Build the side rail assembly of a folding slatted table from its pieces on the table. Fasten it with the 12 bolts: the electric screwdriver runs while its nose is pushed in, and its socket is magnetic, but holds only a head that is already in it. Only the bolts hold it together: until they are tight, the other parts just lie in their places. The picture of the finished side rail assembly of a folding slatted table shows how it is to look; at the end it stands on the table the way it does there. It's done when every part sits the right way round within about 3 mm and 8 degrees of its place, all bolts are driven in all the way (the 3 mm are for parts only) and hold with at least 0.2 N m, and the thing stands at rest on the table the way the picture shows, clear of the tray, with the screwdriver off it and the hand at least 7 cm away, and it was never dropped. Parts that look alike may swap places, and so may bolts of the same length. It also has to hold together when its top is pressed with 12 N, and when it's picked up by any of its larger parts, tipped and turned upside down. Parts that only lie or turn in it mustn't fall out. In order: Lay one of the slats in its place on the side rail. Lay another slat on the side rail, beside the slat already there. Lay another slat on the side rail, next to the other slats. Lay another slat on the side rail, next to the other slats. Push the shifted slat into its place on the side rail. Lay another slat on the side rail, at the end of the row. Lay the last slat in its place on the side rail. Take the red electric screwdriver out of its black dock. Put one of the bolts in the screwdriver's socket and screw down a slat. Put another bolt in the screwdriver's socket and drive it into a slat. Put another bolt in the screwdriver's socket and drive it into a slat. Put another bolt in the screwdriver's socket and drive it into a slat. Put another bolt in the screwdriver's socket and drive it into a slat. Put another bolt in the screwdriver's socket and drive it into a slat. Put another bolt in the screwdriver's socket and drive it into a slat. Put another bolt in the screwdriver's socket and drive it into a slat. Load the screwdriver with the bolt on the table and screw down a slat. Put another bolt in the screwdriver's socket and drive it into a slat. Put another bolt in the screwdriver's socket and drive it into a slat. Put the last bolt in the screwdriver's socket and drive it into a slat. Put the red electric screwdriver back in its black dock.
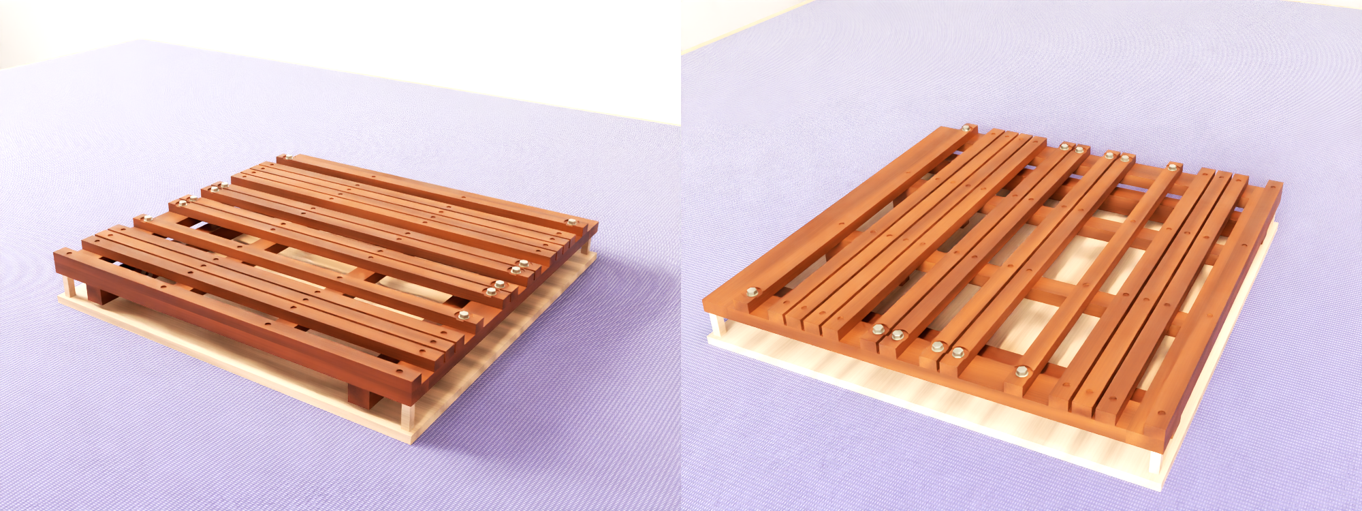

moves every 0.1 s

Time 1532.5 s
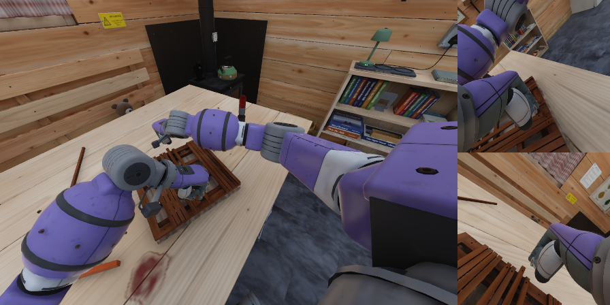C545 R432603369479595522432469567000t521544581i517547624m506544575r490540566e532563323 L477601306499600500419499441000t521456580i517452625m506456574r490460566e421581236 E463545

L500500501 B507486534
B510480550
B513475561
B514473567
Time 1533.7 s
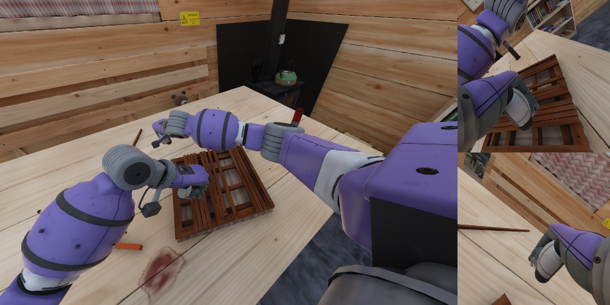C545 R434601371479595522433469568000t521544581i517547624m506544575r490540566e534562324 L479600308499600500419499442000t521456580i517452625m506456574r490460566e423579238 E463545

hold
hold
hold
hold
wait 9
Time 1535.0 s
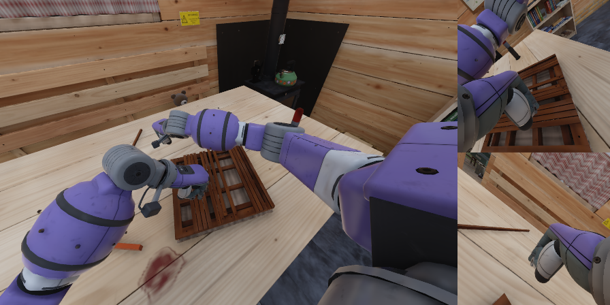C545 R434601371479595522433469568000t521544581i517547624m506544575r490540566e534562324 L479600308499600500419499442000t521456580i517452625m506456574r490460566e423579238 E463545

R507499501500495498500 L501500503500495500500
R516498501500488495500 L503500508500489500500
R526498502500483493500 L505501511500484500500
R530499502499479492500 L506501513500481500500
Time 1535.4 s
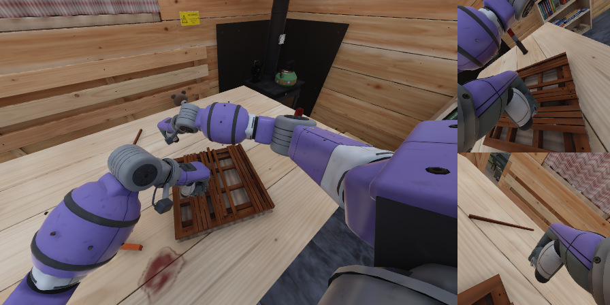C545 R442601371482597519420475554000t521544581i517547624m506544575r490540566e540558326 L480600311499600499430499429000t521456580i517452625m506456574r490460566e424580238 E463545

R533499502499477491500 L507501514501479500500
R533498503498477491500 L507501515501478500500
R532499502497477492500 L507501514500479500500
R532499502497476493500 L506501515500479500500
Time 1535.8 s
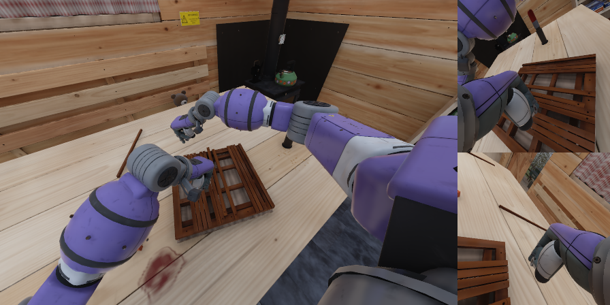C545 R456601371490599511404487525000t521544581i517547624m506544575r490540566e550551329 L483601317500600499456499410000t521456580i517452625m506456574r490460566e431582241 E463545

R532498502497477493500 L506501515500479501500
R533498503497477493500 L506501515500479501500
R534498502496476493500 L507501515501478500500
R532499502495476494500 L507501513501479500500e511494513
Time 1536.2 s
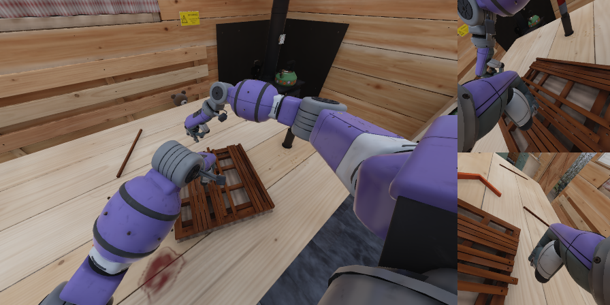C545 R470600372496600505400497492000t521544581i517547624m506544575r490540566e553549329 L486601324500600500486500401000t521456580i517452625m506456574r490460566e439584245 E463545

R529499502496478495500 L506500512500481500500e503488516
R523499501496483496500 L504500511500485501500e501486515
R515499500497489497500 L503500507500491500500
hold
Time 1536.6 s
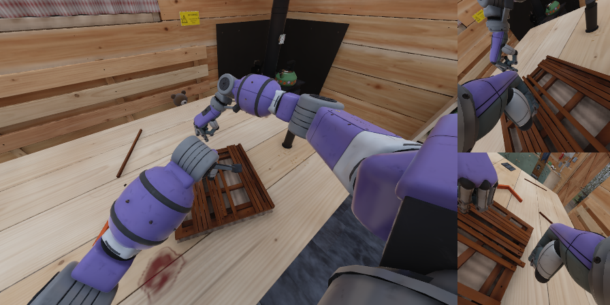C545 R479600372500600500404500470000t521544581i517547624m506544575r490540566e551547330 L487601327500600500504500400000t521456580i517452625m506456574r490460566e440579250 E463545

hold
hold
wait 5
Rt500500503i499505502
Rt499497520i498520504
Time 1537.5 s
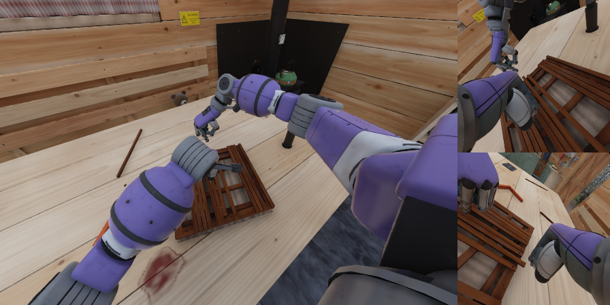C545 R479600372501600499404500471000t521544581i517548625m506544575r490540566e551547330 L487601327500600500504500400000t521456580i517452625m506456574r490460566e440579250 E463545

Rt497478539i498540503
Rt495455539i499549499
Rt496451523i500539495
Rt498466506
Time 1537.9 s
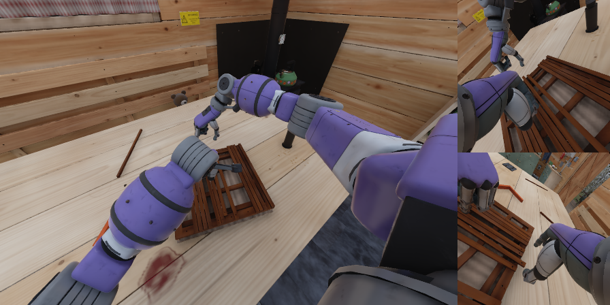C545 R479600372501600499404500471050t516506625i515599626m506544575r490540566e551547330 L487601327500600500504500400000t521456580i517452625m506456574r490460566e440579250 E463545

Rt499482498
hold
hold
hold
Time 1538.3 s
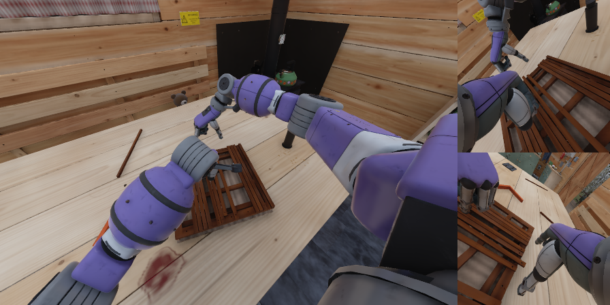C545 R479600372501600499404500471068t515489623i515601625m506544575r490540566e551547330 L487601327500600500504500400000t521456580i517452625m506456574r490460566e440579250 E463545

Rt500499500
hold
Rt500504501i499500500
Rt500512501i500495500
Ri500489500
Rt500513500i500489500
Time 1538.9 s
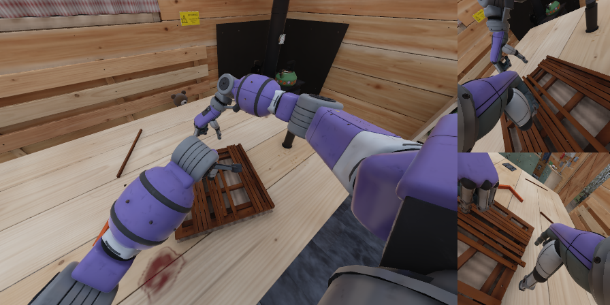C545 R479600372501600499404500471056t515498624i515595626m506544575r490540566e551547330 L487601327500600500504500400000t521456580i517452625m506456574r490460566e440579250 E463545

Rt500513500i500490500
Rt500514500i500489500
Rt500513500i500489500
Rt500512500i500489500
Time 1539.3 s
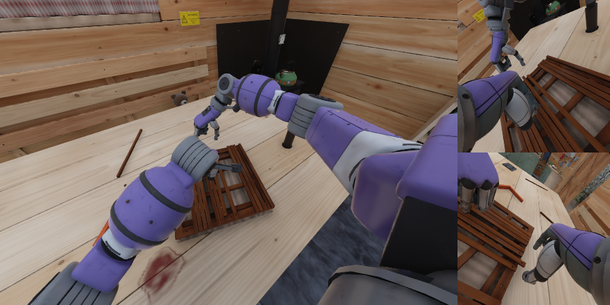C545 R479600372501600499404500471034t515513624i515581626m506544575r490540566e551547330 L487601327500600500504500400000t521456580i517452625m506456574r490460566e440579250 E463545

Rt500510500i500488500
Rt500509500i500494500
Rt500501500i500494500
Rt500502500
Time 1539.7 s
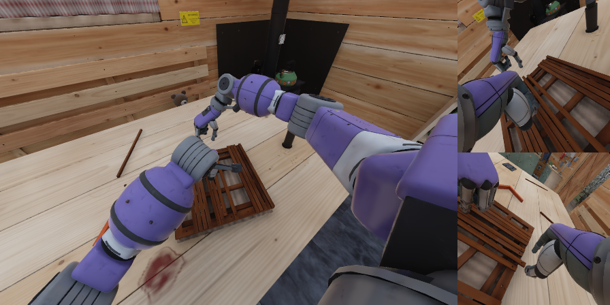C545 R479600372501600499404500471019t515523624i515571626m506543574r490540566e551547330 L487601327500600500504500400000t521456580i517452625m506456574r490460566e440579250 E463545

Rt500502500i500494499
Rt501512497i502486496m500500497r500500498
Rt502520495i503480494r500500497
Rt500499501i499504501m500500501r500500501
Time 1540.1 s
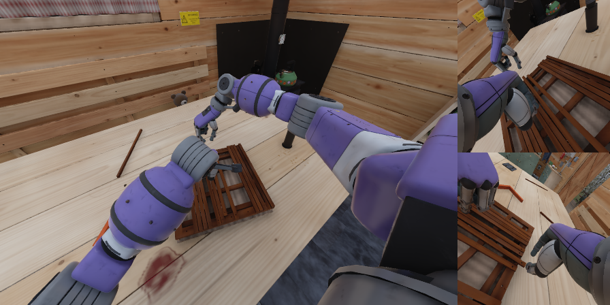C545 R479600372501600499404500471007t516529623i516561623m506543573r490540565e551547330 L487601327500600500504500400000t521456580i517452625m506456574r490460566e440579250 E463545

Rt499492502m500500502r500500502
Rr500500502
hold
hold
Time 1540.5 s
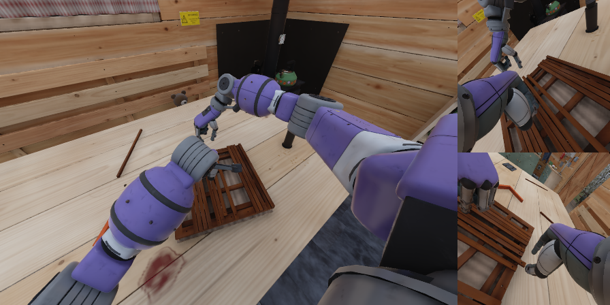C545 R479600372501600499404500471015t515525624i515568626m506543574r490540566e551547330 L487601327500600500504500400000t521456580i517452625m506456574r490460566e440579250 E463545

hold
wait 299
R500502500
R500508500500500501500
R500513499500500502500t500501500
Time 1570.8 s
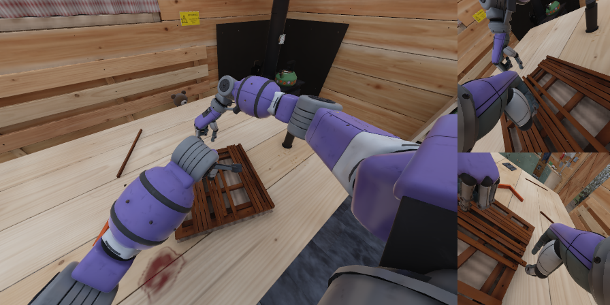C545 R479602372500600499404500471015t515525624i515568626m506543574r490540566e551548330 L487601327500600500504500400000t521456580i517452625m506456574r490460566e440579250 E463545

R500516499499500503500i500499500
R499516500499500503500
R499515500
R500511500500500501500
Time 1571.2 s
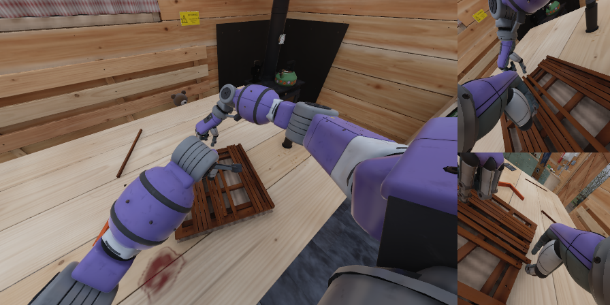C545 R478608372497600498405496470014t515526624i515567626m506543574r490540566e550552329 L487601327500600500504500400000t521456580i517452625m506456574r490460566e440579250 E463545

R501509499
R500507499
R500506500
R500505500
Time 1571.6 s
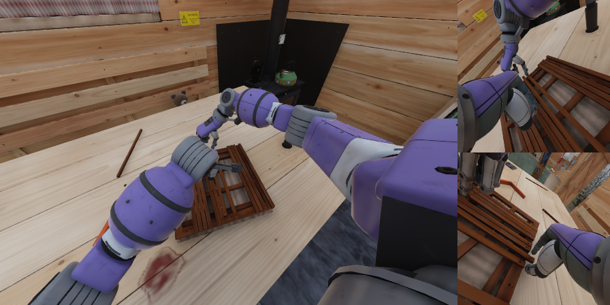C545 R478611372496600498405496471014t515526624i515567626m506543574r490540566e550553328 L487601327500600500504500400000t521456580i517452625m506456574r490460566e440579250 E463545

R500503500
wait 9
Rt500502500i500497500
Ri500497499
Rt501506499i501493498m500500498r500500498
